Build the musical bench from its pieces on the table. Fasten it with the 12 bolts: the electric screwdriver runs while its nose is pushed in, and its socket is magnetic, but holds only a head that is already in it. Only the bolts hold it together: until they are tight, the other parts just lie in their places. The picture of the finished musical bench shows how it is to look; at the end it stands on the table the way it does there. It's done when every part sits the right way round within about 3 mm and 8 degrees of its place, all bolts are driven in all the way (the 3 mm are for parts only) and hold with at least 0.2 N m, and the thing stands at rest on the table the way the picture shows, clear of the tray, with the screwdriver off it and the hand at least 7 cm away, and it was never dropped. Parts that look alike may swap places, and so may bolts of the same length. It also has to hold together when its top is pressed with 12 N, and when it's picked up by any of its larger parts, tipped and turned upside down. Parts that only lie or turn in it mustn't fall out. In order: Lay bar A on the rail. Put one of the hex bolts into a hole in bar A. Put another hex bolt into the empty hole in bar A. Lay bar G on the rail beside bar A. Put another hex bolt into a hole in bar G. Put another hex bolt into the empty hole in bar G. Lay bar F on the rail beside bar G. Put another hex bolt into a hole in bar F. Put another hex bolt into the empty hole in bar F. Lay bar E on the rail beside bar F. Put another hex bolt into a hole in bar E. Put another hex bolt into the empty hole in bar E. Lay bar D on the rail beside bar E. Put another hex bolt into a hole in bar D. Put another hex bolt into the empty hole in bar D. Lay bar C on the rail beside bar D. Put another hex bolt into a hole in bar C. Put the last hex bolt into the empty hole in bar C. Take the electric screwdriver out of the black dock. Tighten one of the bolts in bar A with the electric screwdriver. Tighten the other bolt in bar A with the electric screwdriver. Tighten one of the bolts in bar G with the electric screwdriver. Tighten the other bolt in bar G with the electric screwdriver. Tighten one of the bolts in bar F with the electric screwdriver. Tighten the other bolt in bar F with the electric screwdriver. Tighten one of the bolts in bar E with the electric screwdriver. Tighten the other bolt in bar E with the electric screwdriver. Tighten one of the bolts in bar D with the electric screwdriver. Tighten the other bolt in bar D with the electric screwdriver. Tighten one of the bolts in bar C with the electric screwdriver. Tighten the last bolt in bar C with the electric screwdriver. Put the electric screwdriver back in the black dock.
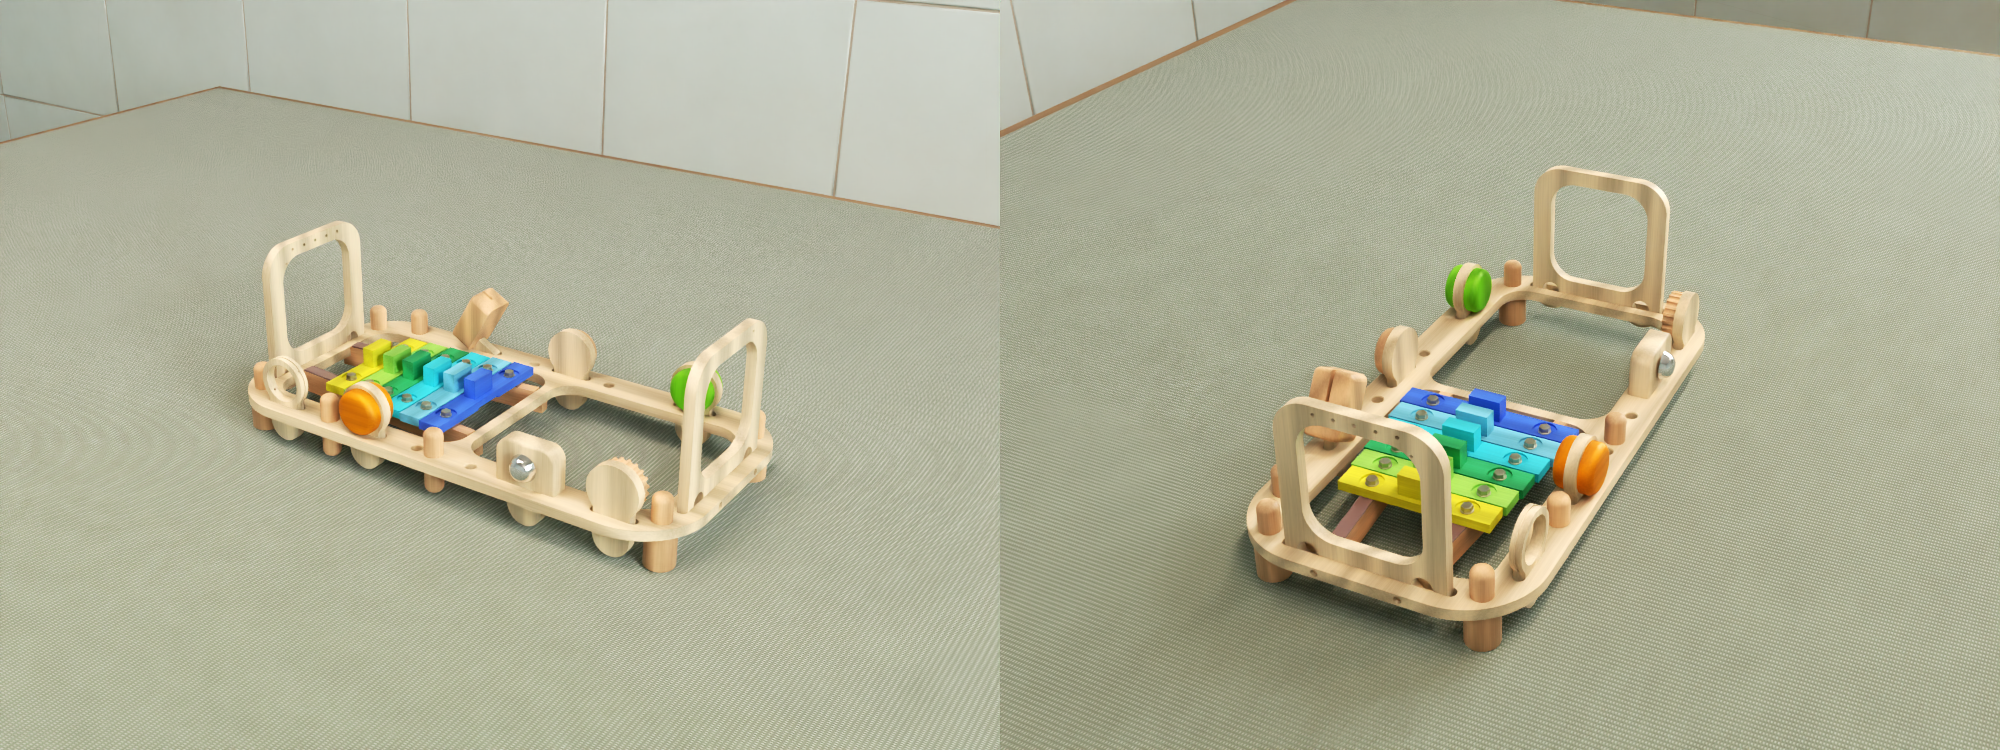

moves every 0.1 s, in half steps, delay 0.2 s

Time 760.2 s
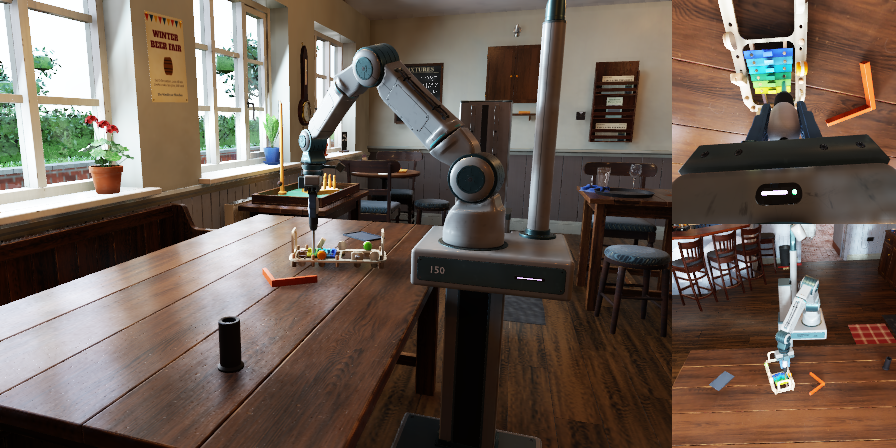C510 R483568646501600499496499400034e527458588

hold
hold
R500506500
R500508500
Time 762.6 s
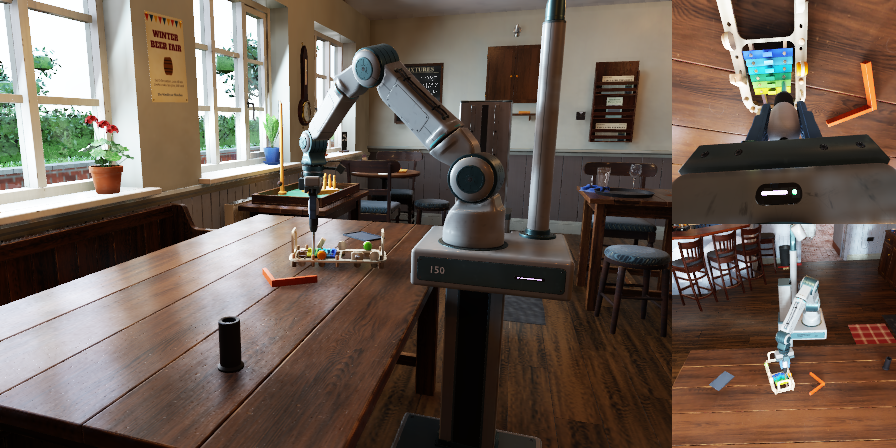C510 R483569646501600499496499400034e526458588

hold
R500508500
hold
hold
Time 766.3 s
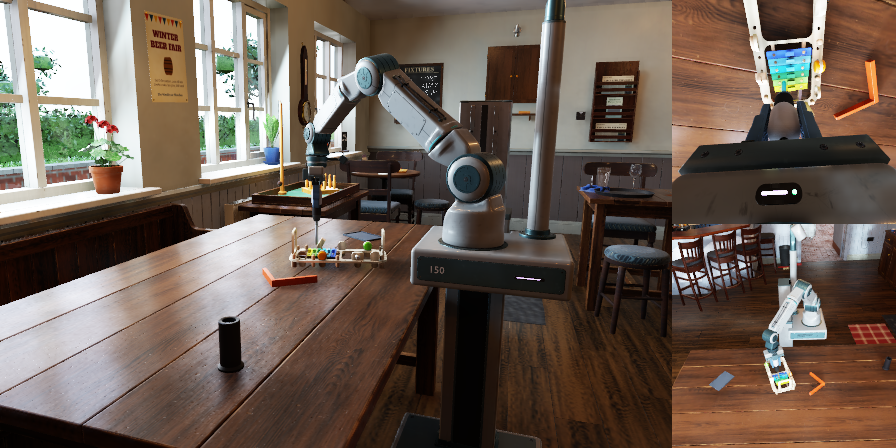C510 R485563659501600494496494400034e528462597

R501502503
hold
hold
hold
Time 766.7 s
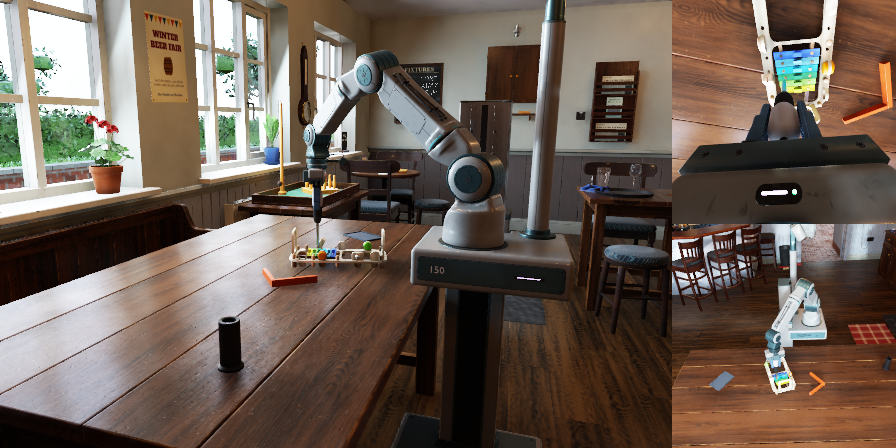C510 R486564660501600499495499400034e528461595

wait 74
R502500494503500499500
R507502488508500501500
R511504483512500502500
R514504482510500502500
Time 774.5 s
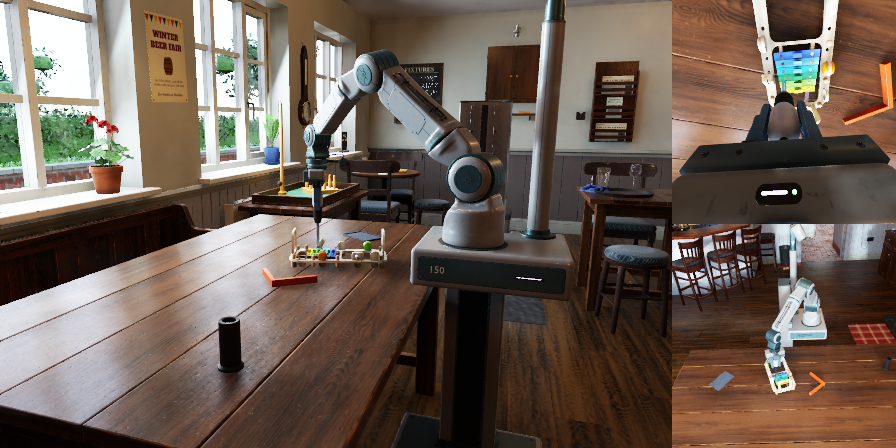C510 R486564659501600501495501400034e528461595

R511506487508500501500
R505504491
R503502493502500501500
R501502496
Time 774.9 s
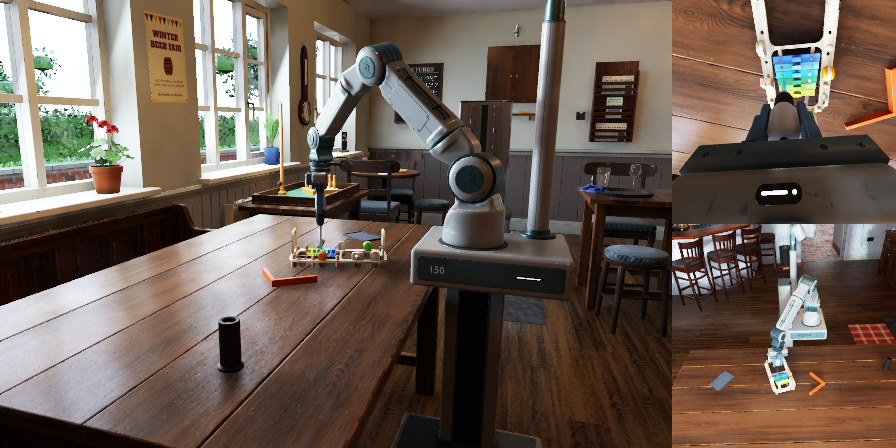C510 R489566656499600508495508400034e529457590

R501504498
R500504500
R500504500
R500504500
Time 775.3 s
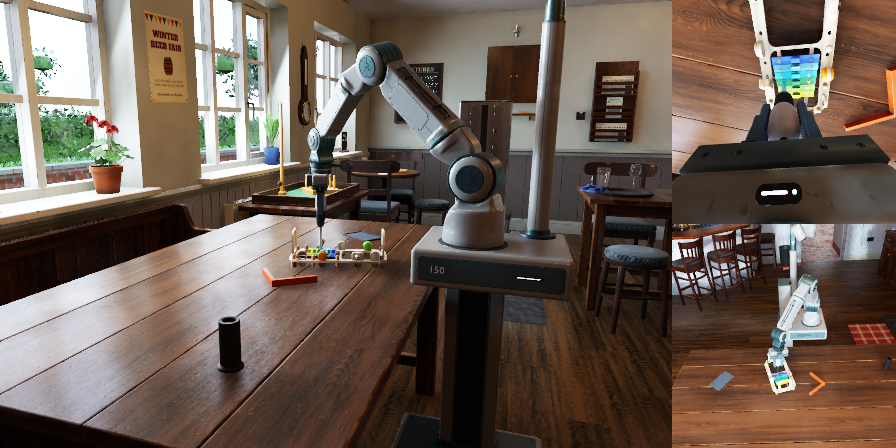C510 R489567656499600508495508400034e529457590

R501506498
R502508501
R502508501
R504508501
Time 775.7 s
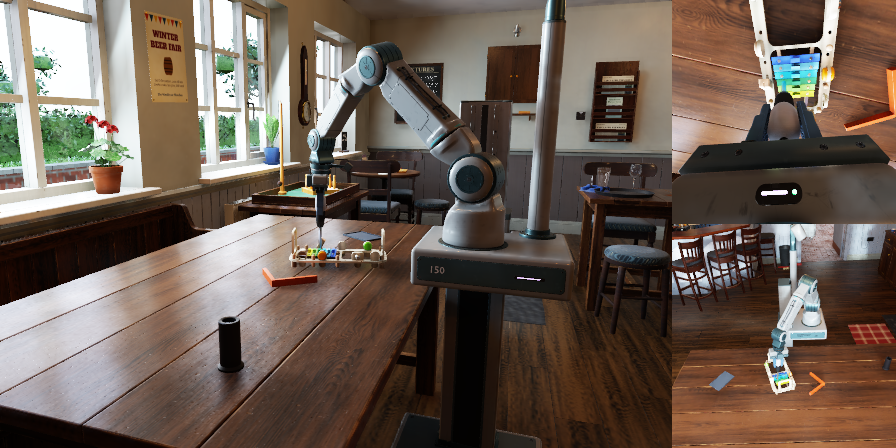C510 R488567656498600508496508400034e529457590

hold
R501506498
hold
R500506500
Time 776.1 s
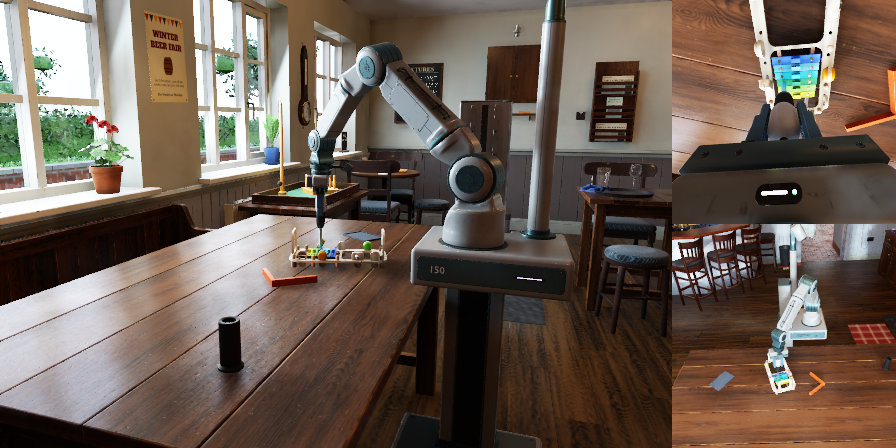C510 R489568656499600508496508400034e529457590

R501506503498500499500
R500504506494500498500
R498504510492500499500
R499504513490500498500
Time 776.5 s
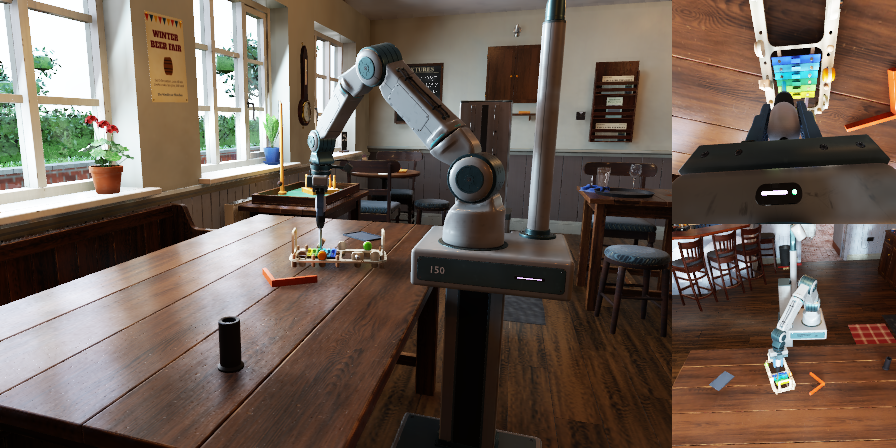C510 R488568656499600507496507400034e529458591

R499504515493500497500
R499504515493500497500
R500504511
R502506507498500499500
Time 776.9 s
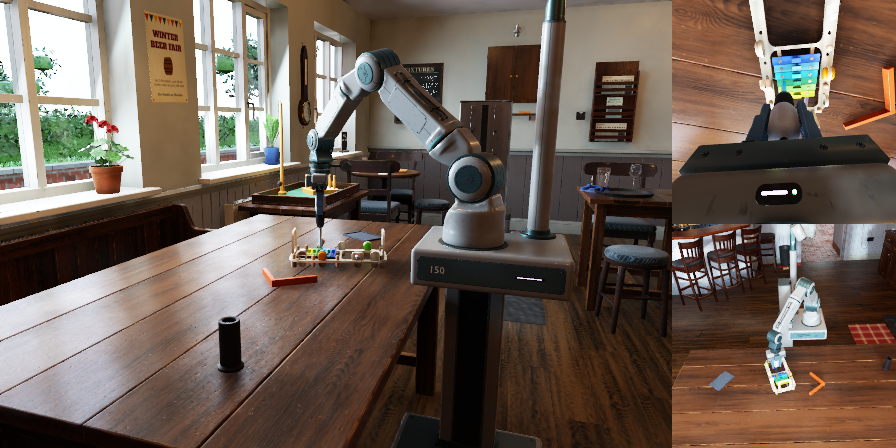C510 R488567659500600500496500400034e529460595

R501504503
R502506501503500499500
R503506499
hold
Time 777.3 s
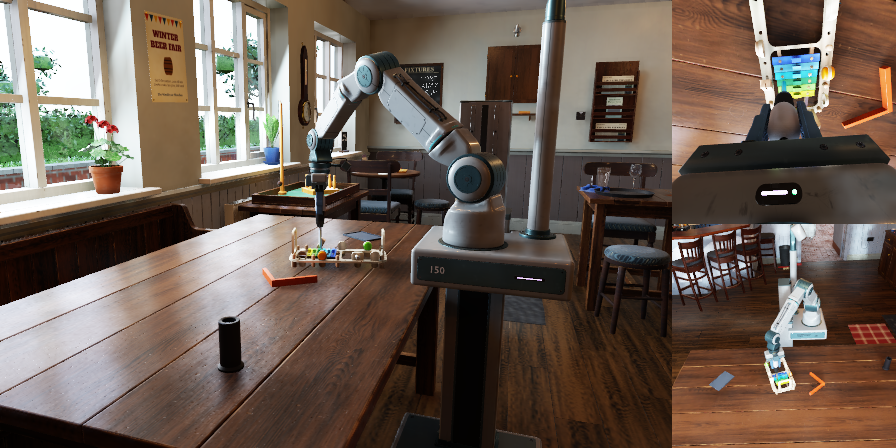C510 R488568659500600498496498400034e528462597

R503506499
hold
hold
hold
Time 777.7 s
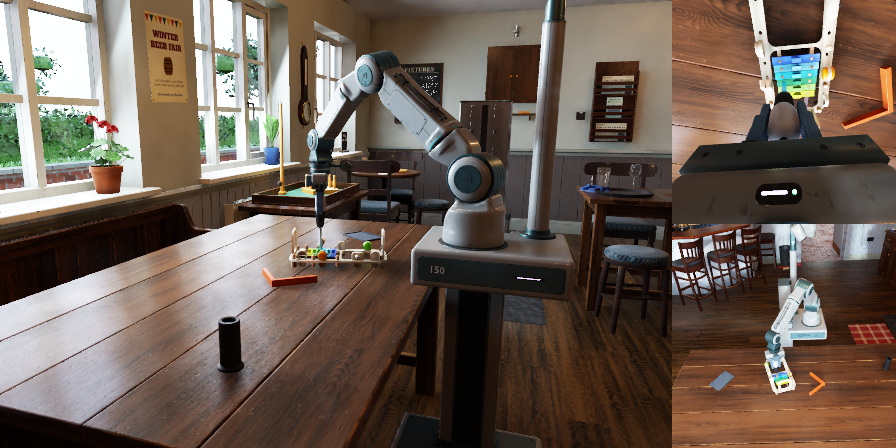C510 R488568659500600499496499400034e529461596

hold
hold
R502506501
hold
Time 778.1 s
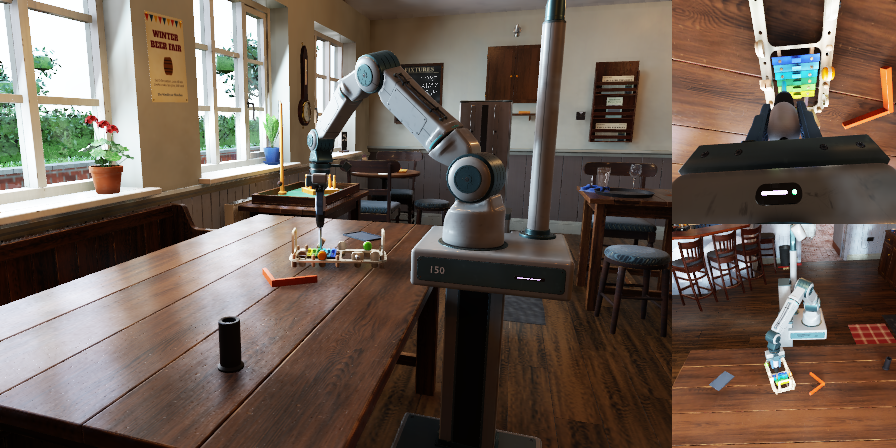C510 R488568659500600499496499400034e529461596

R502510501
R503512499
hold
R502510501
